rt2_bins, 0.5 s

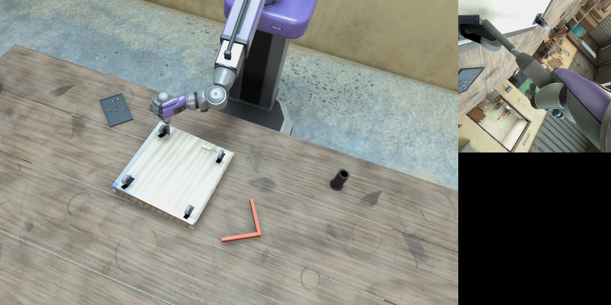R 634 -189 205, -20 -98 -3, 97 -19 -17, 0, tips 35 65 102, 19 32 74, 6 29 74, -8 26 69, -20 27 71. Base. Camera 1275 283 1107, -51 -14 -85, -35 94 5

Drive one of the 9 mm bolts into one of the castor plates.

0 128 124 124 128 128 128 254 129 127 128 128 128 128 128 128 128 127 127 127 128 128 128 128 128 128
